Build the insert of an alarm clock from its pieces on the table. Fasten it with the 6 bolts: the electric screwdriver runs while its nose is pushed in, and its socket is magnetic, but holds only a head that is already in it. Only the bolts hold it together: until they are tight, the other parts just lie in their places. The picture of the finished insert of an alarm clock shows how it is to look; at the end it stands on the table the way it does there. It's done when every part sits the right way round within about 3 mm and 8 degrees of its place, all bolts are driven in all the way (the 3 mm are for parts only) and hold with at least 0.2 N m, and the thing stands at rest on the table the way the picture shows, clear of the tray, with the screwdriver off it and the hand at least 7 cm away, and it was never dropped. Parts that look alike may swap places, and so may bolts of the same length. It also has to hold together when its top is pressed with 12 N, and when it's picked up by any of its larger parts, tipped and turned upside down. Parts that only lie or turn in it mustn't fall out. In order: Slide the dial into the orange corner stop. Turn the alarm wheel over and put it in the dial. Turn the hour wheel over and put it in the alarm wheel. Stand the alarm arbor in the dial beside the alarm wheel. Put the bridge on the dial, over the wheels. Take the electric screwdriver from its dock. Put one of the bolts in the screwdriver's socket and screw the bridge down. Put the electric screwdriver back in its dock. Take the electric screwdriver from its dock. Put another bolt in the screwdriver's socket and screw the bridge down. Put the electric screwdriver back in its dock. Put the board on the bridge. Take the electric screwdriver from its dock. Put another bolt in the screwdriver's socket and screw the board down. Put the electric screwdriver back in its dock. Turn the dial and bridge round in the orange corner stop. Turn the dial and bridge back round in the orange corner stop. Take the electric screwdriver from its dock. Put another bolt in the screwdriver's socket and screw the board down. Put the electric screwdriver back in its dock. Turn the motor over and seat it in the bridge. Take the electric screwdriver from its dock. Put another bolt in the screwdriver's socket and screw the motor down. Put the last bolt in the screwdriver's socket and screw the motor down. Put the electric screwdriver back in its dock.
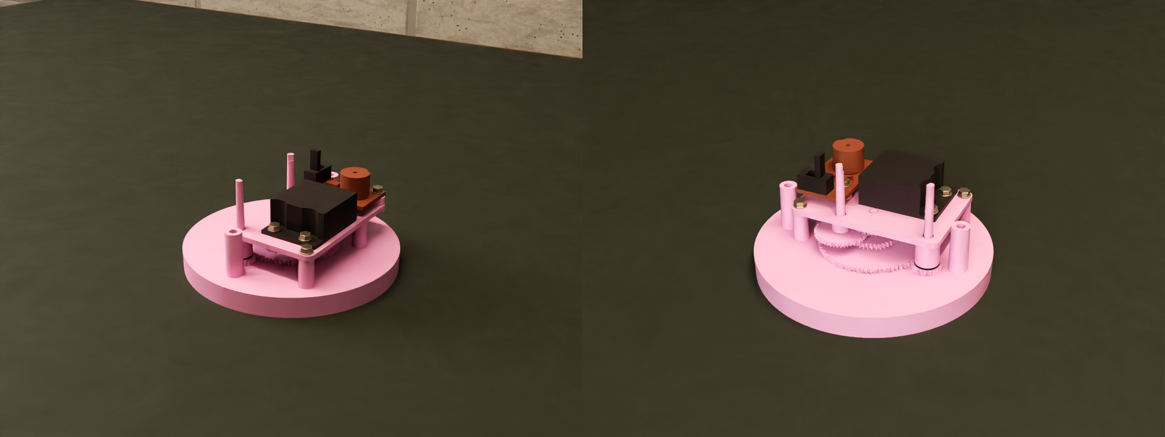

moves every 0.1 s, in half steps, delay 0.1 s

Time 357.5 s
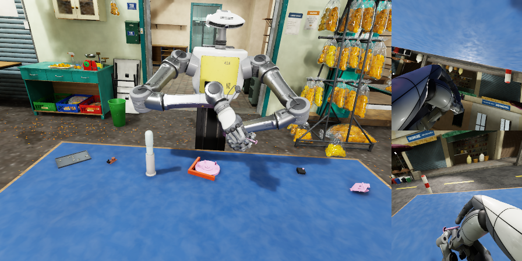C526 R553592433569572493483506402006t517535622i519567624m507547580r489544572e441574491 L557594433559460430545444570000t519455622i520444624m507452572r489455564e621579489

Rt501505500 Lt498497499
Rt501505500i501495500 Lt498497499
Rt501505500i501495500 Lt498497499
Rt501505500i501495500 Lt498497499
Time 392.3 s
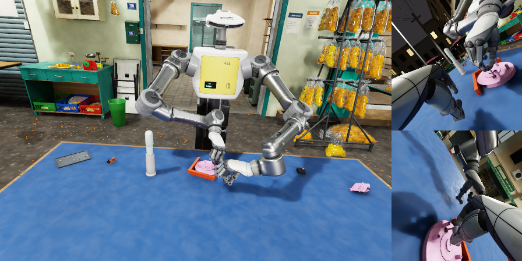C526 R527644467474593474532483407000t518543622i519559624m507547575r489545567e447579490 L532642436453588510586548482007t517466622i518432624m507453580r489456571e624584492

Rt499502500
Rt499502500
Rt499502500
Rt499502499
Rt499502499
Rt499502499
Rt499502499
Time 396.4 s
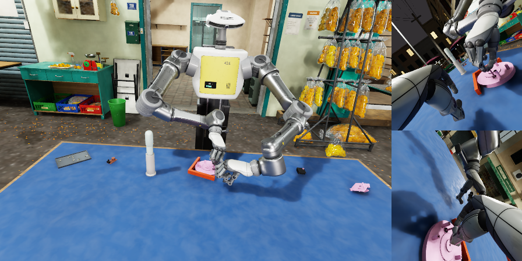C526 R527644467473593474532484407000t518543622i519559624m507547575r489545567e448578490 L532642436453588510586548482007t517466622i518432624m507453580r489456571e624584492

Rt500498500i500501500
Ri500502500
Rt499495500i499505500
Rt499494500i499506500m500500502r500499502
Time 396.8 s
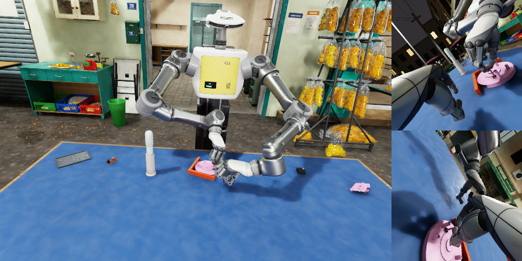C526 R527644467473593474532484407000t518541622i519561624m507547575r489545567e448578490 L532642436453588510586548482007t517466622i518432624m507453580r489456571e624584492

Rr500499503
Rm500499503r500499504
Rm500500502
Rt500499500m499500502
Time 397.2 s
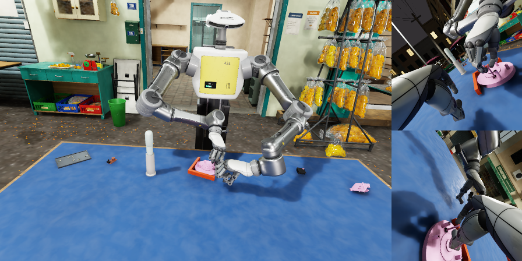C526 R527644467473593474532484407005t517535622i518567624m507546578r489543571e448578490 L532642436453588510586548482007t517466622i518432624m507453580r489456571e624584492

Rm499501502
hold
hold
Rm500500501
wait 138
Lt499504504i499494505
Lt496516511i497479511
Lt494532512i498469511
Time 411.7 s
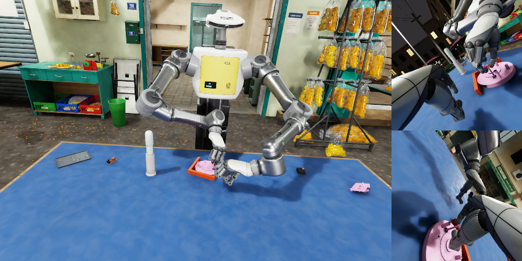C526 R527644467473593474532484407006t517535622i518567624m506546580r489543571e448578490 L532642436453588510586548482012t516468624i517429627m507453580r489456571e624584492

Lt493537507i499467505
Li501479500
Lt498513498i501488498
Lt499506499
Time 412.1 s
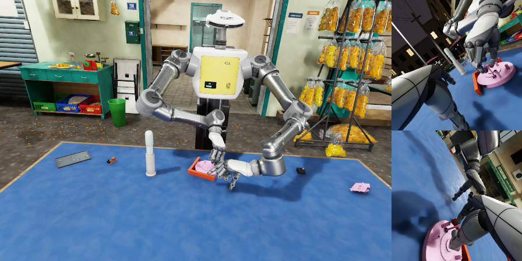C526 R527644467473593474532484407006t517535622i518567624m506546580r489543571e448578490 L532642436453588510586548482068t509506634i516392635m507453580r489456571e624584492

hold
hold
hold
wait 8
R500496503 L503496502t501494501i500505501
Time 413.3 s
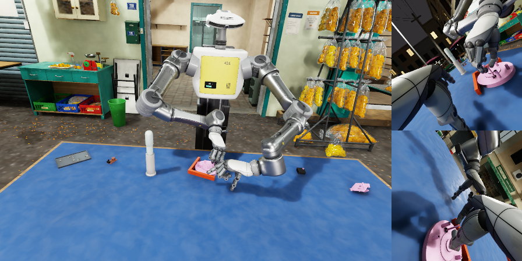C526 R527644467473593474532484407006t517535622i518567624m506546580r489543571e448578490 L532642436453588510586548482073t509510633i516388634m507453580r489456571e624584492

R500494503 L515492506497498498500t501495501
R499488502 L533488506496494495500t500491502i500508502m500500498r500500499
R500476503 L556482510493488493500t500493501i500506501m500500496r500500497e565474516
R498468503 L577476512491484491500t500494501i500505501
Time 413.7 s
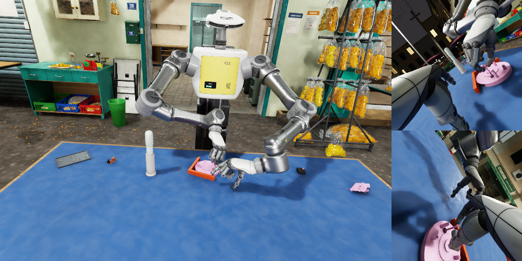C526 R527642467473593474532484407006t517535622i518567624m506546580r489543571e448578490 L537641436455589507587546484063t510503634i516395636m507453579r489456570e628583493

R487464505496498495500 L590472511490482490500t500497500m500500497r500500497
R473468508491496491500 L592474511491482489500t499498500i500502500m500500497r500500497e582456536
R454484514484494484500 L592474511489482488500t499498500m500500497r500500497
R441500518479492478500e415502541 L592478511489482488500t499499500m500500497r500499497
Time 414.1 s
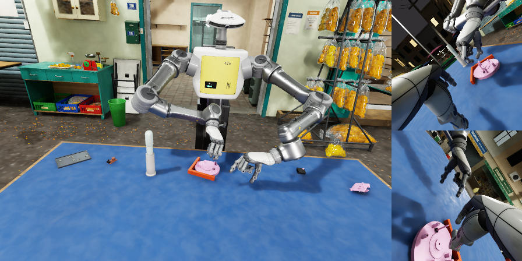C526 R523635468478593470533478408006t517535622i518567624m506546580r489543571e442575491 L557636438462592494593537493056t511498635i516400637m507453575r489456566e649574501

R433512522476490476500 L594486512489482488500t500504499i500495499m500500506r500500506
R431514522476488476500 L595492510489480488500e558456546
R429516521475488473500 L595494510489480488500m500500506
R429516518475488473500e411498575 L597494512489480488500
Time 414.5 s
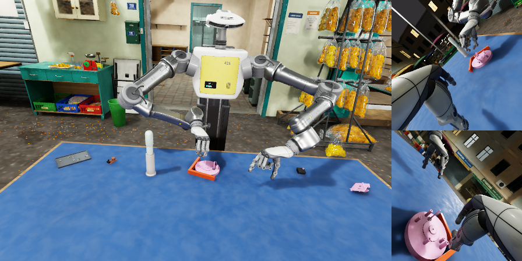C526 R510637471497588453534456417006t517535622i518567624m506546580r489543571e423576502 L578633439473594481596528504061t510501634i516396636m507453579r489457571e664563512

R429518518475488473500 L600496514489480488500t500501500
R431518518475488473500e435492565 L604496512488480486500e539452549
R433520519475488473500 L601496509488480486500
R437520517477490477500 L597494507489480485500
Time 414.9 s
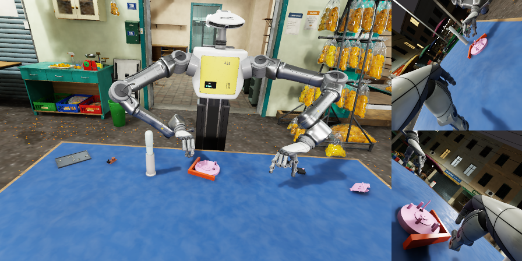C526 R496640474519576438530435430006t517535622i518567624m506546580r489543571e406576517 L601633441486594469596520517062t510503634i516396636m507453580r489456572e675553524

R449518513483492483500e477496530 L597496514490480486500
R464512509489494488500 L602496515488478486500
R482504505495496494500 L601498512488478486500
L600496511488480486500
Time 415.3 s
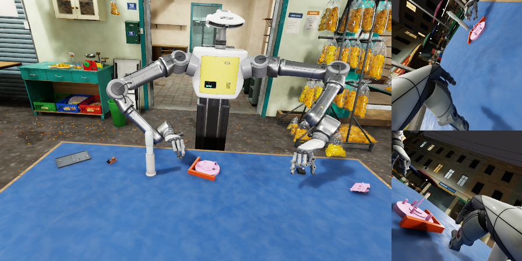C526 R487643476531566431525425439006t517535622i518567624m506546580r489543571e400575525 L623632443501592461594512531062t510503634i516396636m507453580r489456572e681543534

L598492510489480488500
R500500500 L601494509488480486500
L606502508488480486500
L607508507486478488500
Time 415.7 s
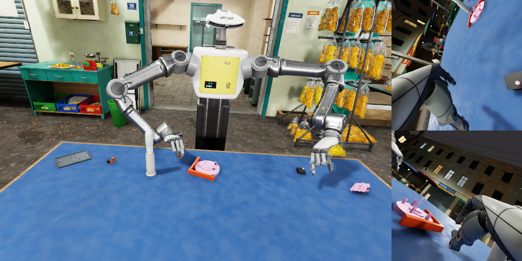C526 R487643476531566431525424439006t517535622i518567624m506546580r489543571e399575525 L645631445516588455590506544062t510503634i516396636m507453580r489456572e686542547

L603512506485478487500
L601516509486478485500
L600520507486478485500
L594524505488480486500
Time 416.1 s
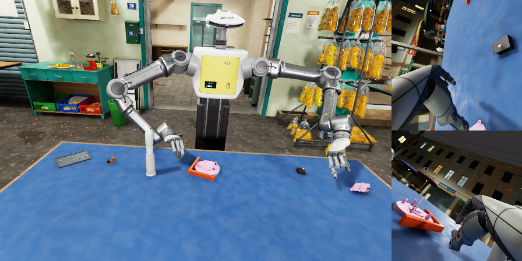C526 R487643476531566431525425439006t517535622i518567624m506546580r489543571e399575525 L668634446531581451582503557062t510503634i516396636m507453580r489456572e688552560

L583522507489482488500
L564516506492486490500
L541510504495490494500
L520502502496494495500
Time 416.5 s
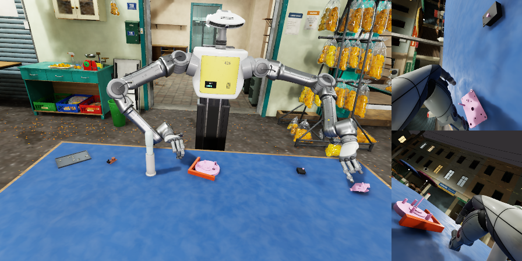C526 R487643476531566431525425439006t517535622i518567624m506546580r489543571e399575525 L685638447542576450576501566062t510503634i516396636m507453580r489456572e688564568

hold
hold
hold
hold
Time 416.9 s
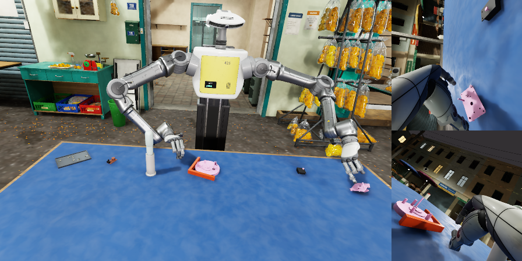C526 R487643476531566431525425439006t517535622i518567624m506546580r489543571e400575525 L686639447544574450574501567062t510503634i516396636m507453580r489456572e688567569

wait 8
L502502501
L503510500
L504520498
L505530496497500500500
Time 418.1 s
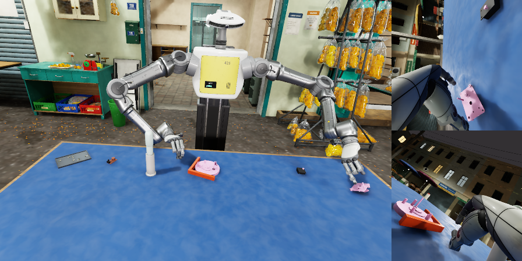C526 R487643476531566431525425439006t517535622i518567624m506546580r489543571e400575525 L687640447544574450574500567062t510503634i516396636m507453580r489456572e687568569

L507534493
L509534491
L506524495
L502514497
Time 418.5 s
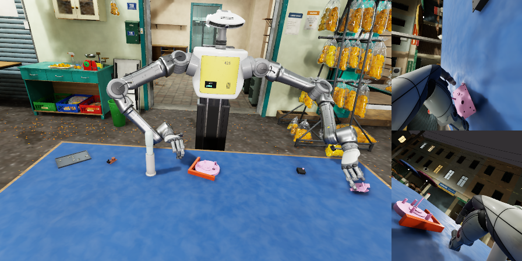C526 R487643476531566431525425439006t517535622i518567624m506546580r489543571e399575525 L689647445544574449574501567062t510503634i516396636m507453580r489456572e685573566

L502508501
L500504500
hold
hold
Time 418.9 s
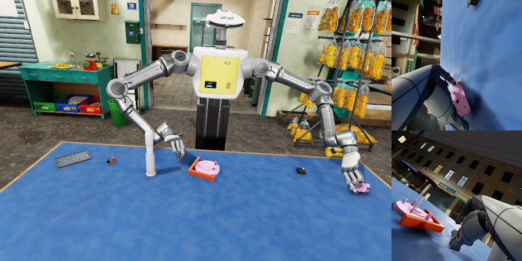C526 R487643476531566431525425439006t517535622i518567624m506546580r489543571e399575525 L690650444544574449574501567062t510503634i516396636m507453580r489456572e685575565

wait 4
Lt501496500i500504500
Lt501493500i500507500
Lt502490500i500510500
Lt500498500i500501500r500500499
Lt500494500i500506500m500500497r500500497
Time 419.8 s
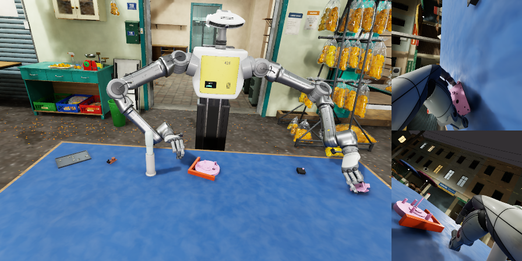C526 R487643476531566431525425439006t517535622i518567624m506546580r489543571e399575525 L690650444544574449574501567052t511496634i516402636m507453580r489456572e685575565

Lt500494500
Lt500493500i500507500m500500496r500500497
Lt500492500i500507500m500500497r500500497
Lt500492500i500508500m500500497r500500497
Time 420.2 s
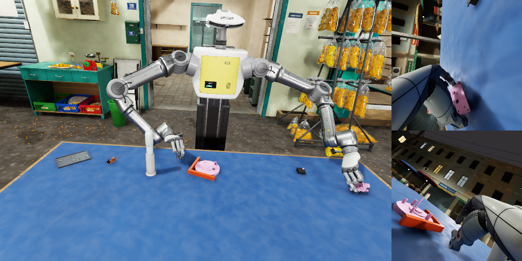C526 R487643476531566431525425439006t517535622i518567624m506546580r489543571e399575525 L690650444544574449574501567051t511495634i516403635m507453577r489456569e685575565

Lt500492500m500500497r500500497
Lt500492500m500500497r500499497
Lt500492500m500500497r500499497
Lt500492500m500500497
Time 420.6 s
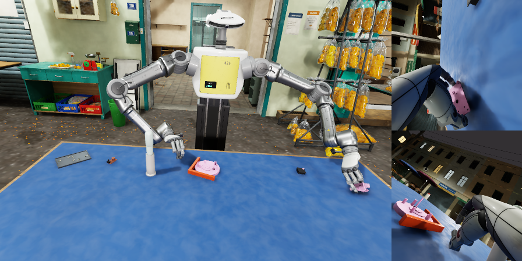C526 R487643476531566431525425439006t517535622i518567624m506546580r489543571e399575525 L690650444544574449574501567050t511495634i516404635m507453573r489456565e685575565

Lt500492500m500499498r500499498
Lt500492500
Lt500492500
Lt500492500
Lt500492500
Lt500492500
Lt500492500
Lt500492500
Lt500492500
Lt499492500
Lt499492500
Lt499492500
Lt499492500
Lt499492500
Lt499492500
Lt499492500
Lt499492500
Lt499492500
Lt499492500
Lt499492500
Lt499492500
Lt499492500
Lt499492500
Lt499492500
Lt499492500
Lt499492500
Lt499492500
Lt499492500
Lt499492500
Lt499492500
Lt498492500
Lt498492500
Lt498492500
R499498502500500497500 L499492502t498492500
R496498502 L498488503t498492500
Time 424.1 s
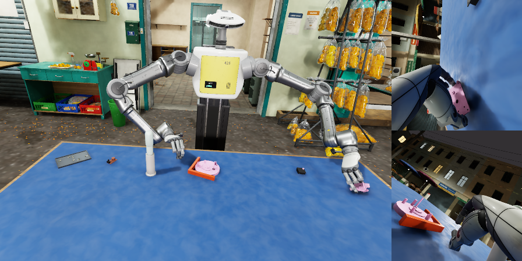C526 R487643476531566431525425439006t517535622i518567624m506546580r489543571e399575525 L690650444544574449574501567051t511495634i516404635m507452570r489454562e685575565

L490480503t498492500
L481474503502502501500t498492500
L457470509504506501500t498492500i501507500
L433468516506510502500t498492500
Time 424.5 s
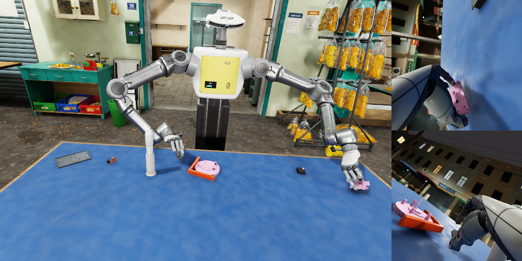C526 R487643476532565431524424440006t517535622i518567624m506546580r489543571e399575525 L688647444544574449575501566051t511495634i516404635m507452570r489454562e686573566

L415466521508514503500t498492500i501507501
L405466521508514503500t498492500
L400466521509514501500t498492500
L400468521510516502500t498492500
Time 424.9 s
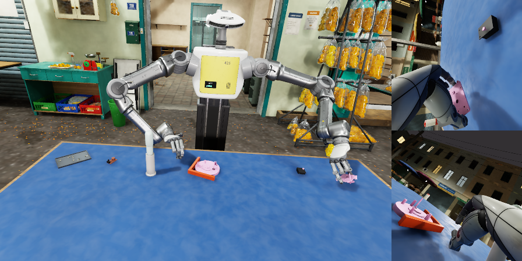C526 R487643476532565431524424440006t517535622i518567624m506546580r489543571e399575525 L671640448538577449580499560051t511495634i517404636m507452570r489454562e687566567

L401474519509516504500t498492500
L401478519509516504500t498492500
L400482521509516504500t498492500e497494473
L399486519509516504500t498492500
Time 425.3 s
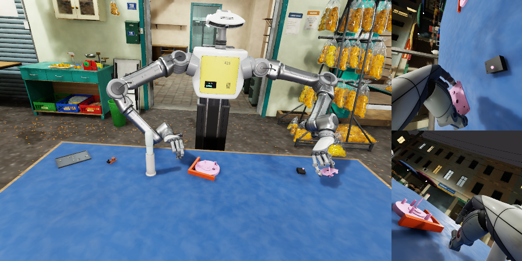C526 R486643476532565431524424440006t517535622i518567624m506546580r489543571e399575525 L649635452532581451586497550051t511495634i517404636m507452570r489454562e688561564

L396490520509516504500t498492500
L394490519510516502500t498492500
L398488517510516502500t499492500
L402486514509514504500t499492500
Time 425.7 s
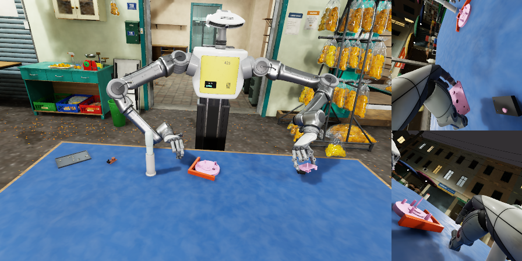C526 R486643476531565431524424439006t517535622i518567624m506546580r489543571e399575525 L626633456525585453592495540051t511495634i517404636m507452570r489454562e686563557

L404486516509514504500t499492500
L400486521511516505500t499492500
L399490522509516504500t499492500
L396494523510516502500t499492500
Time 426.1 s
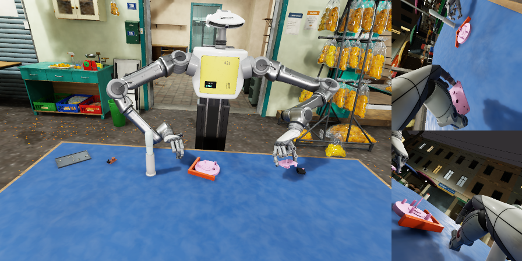C526 R486643476531565431524424439006t517535622i518567624m506546580r489543571e399575525 L605631459518589457596495529051t511495634i517404636m507452570r489454562e683567547

L399494519510516502500t499492500
L404488516509516504500t499492500
L403484517509514504500t499492500
L399484519509514504500t499492500
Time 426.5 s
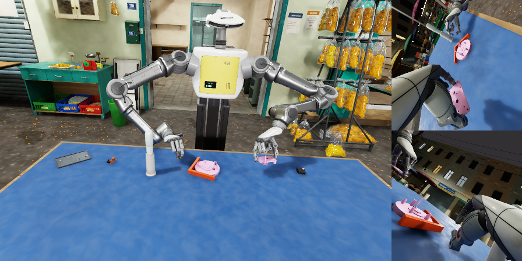C526 R486643476532565431524424439006t517535622i518567624m506546580r489543571e399575525 L583630463511592462598495517051t511495634i517404636m507452570r489454562e676575535

L400484521509516504500t499492500
L403486520509516504500t499492500
L401492519509514504500t499492500
L399498519510514502500t499492500
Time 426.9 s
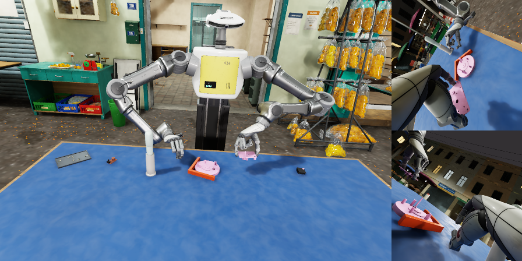C526 R486643476532565431524424439006t517535622i518567624m506546580r489543571e399575525 L561627467505594467600496506051t511495634i517404636m507452570r489454562e664581520

L399504519509516501500t499492500
L401510519508516503500t499492500
L401510519507514505500t499492500
L404506518507514505500t499492500
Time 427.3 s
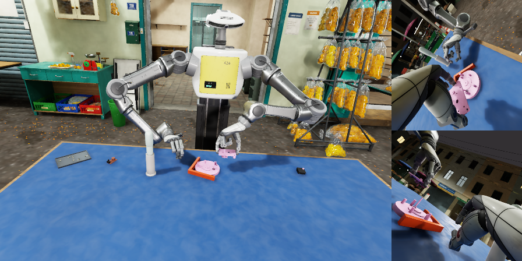C526 R486643476532565431524424439006t517535622i518567624m506546580r489543571e399575525 L538629471501597474600497494051t511494634i517404636m507452570r489454562e648586507

L423508517508512503500t499492500
L443512511506508502500t499492500i499508500
L468514504503504502500t499492500
L489514502t500492500
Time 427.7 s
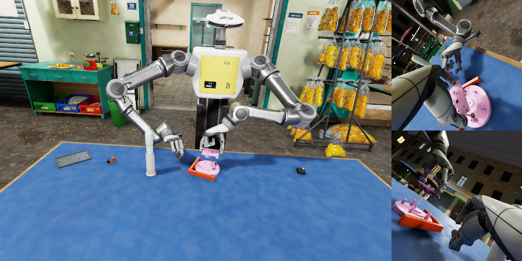C526 R486643476532565431524424439006t517535622i518567624m506546580r489543571e399575525 L521631474498598479599499486051t511494634i517404636m507452570r489454562e633590500

L502508501t499492500
L505504503499502502500t500492500i501507500
L503500502t500492500
Lt499492500
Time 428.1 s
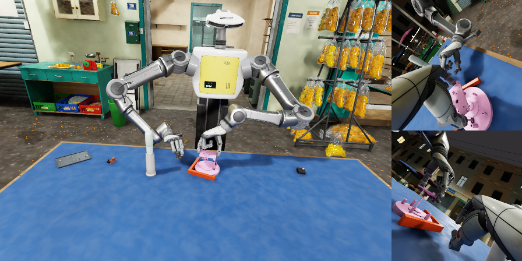C526 R486643476532565431524424440006t517535622i518567624m506546580r489543571e399575525 L519633474497598480599500485051t511495634i516404635m507452570r489454562e632591500

Lt499492500
R502498501 Lt499492500
Lt499492500
Lt499492500
Lt499492500
Lt499492500
Lt499492500
Lt499492500
Lt499492500
Lt500492500
Lt500492500
Lt500492500
Lt500492500
Lt500492500
Lt500492500
Lt500492500
Lt500492500
Lt500492500
Lt500492500
Lt500492500
Lt500492500
Lt500492500
Lt500492500
Lt500492500
Lt500492500
Lt500492500
Lt500492500
Lt500492500
Lt500492500
Lt500492500
Lt500492500
Lt500492500
Lt500492500
Lt500492500
Lt500492500
Lt500492500
Lt500492500
Lt500492500
Lt500492500
Lt500492500
Lt500492500
L505504503494498501500t500492500
L507512507487498501500t500492500
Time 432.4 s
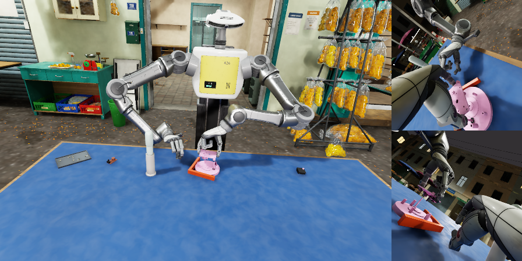C526 R486643476532565431524424440006t517535622i518567624m506546580r489543571e399575525 L519633474496598479599500484050t511494634i517404635m507452570r489454562e632591500

L507512507484500501500t500492500
L505506506490500500500t500492500
L503502502t500492500
L502500501497500500500t500492500
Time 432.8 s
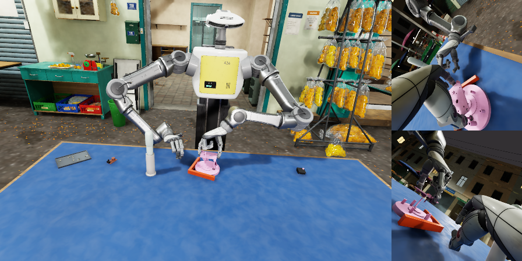C526 R486643476532565431524424440006t517535622i518567624m506546580r489543571e399575525 L520635475496596471599500485050t511494634i517404635m507452570r489454562e634595503

Lt500492500
L503498502500500500500t500492500
Lt500492500
Lt500492500
Lt500492500
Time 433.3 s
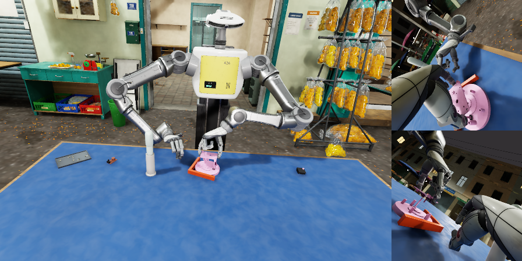C526 R486643476532565431524424440006t517535622i518567624m506546580r489543571e399575525 L520636475496595471599500485050t511494634i517404635m507452570r489454562e634595504

Lt500492500
L500498503t500492500
Lt500492500
Lt500492500
Lt500492500
Lt500492500
Lt500492500
Lt500492500
Lt500492500
Lt500492500
Lt500492500
Lt500492500
Lt500492500
Lt500492500
Lt500492500
Lt500492500
Lt500492500
Lt500492500
Lt500492500
Lt500492500
Lt500492500
Lt500492500
Lt500492500
Lt500492500
Lt500492500
Lt500492500
Lt500492500
Lt500492500
Lt500492500
Lt500492500
Lt500492500
Lt500492500
Lt500492500
L502500501t500492500
Lt500492500
L502504504t500492500
L500508503t500492500
L502514501t500492500
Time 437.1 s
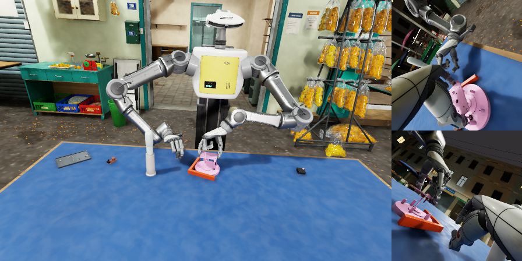C526 R486643476532565431524424440006t517535622i518567624m506546580r489543571e399575525 L520636475496596471599500485050t511494634i517404635m507452570r489454562e634596504

L502518501t500492500
L502520501t500492500
L500518503t500492500
L502514504t500492500
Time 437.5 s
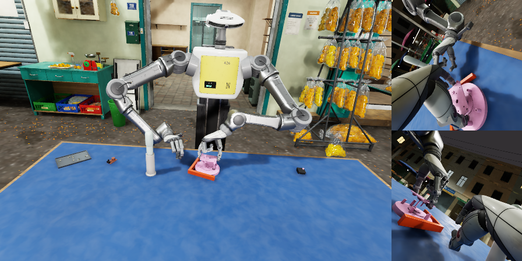C526 R486643476532565431524424439006t517535622i518567624m506546580r489543571e399575525 L520640475496596471599499485050t511494634i517404635m507452570r489454562e633598505

L503508502t500492500
Lt500492500i499507500
L502500501t500492500
Lt501492501
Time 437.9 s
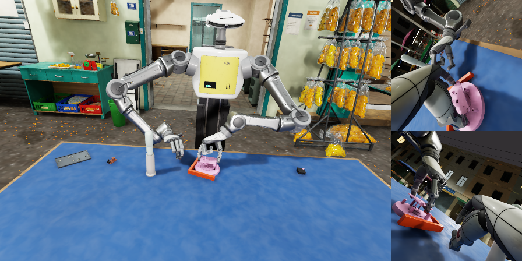C526 R486643476532565431524424440006t517535622i518567624m506546580r489543571e399575525 L520643475496596471599500485050t511494634i517404635m507452570r489454562e633599506

L502498501t500492501
Lt500492501i501508501
Lt500492500
Lt500492500
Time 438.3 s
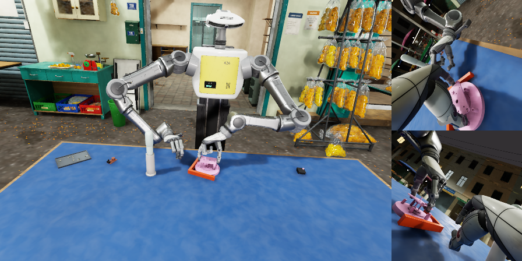C526 R486643476532565431524424440006t517535622i518567624m506546580r489543571e399575525 L520643475496596471599500485050t511494634i516404635m507452570r489454562e633599506

Lt500493500
Lt500493500
Lt500493500
Lt500492500
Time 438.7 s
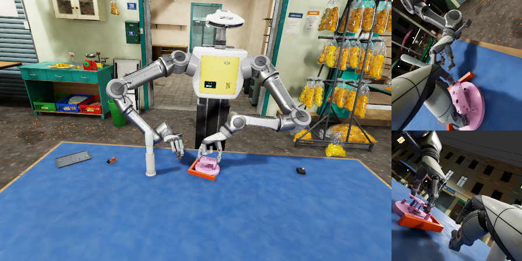C526 R486643476532565431524424440006t517535622i518567624m506546580r489543571e399575525 L520643475496595471599500485050t511494634i517404636m507452570r489454562e633599506

Lt500492500i500507500
Lt500492500
Lt500492500
Lt500492500
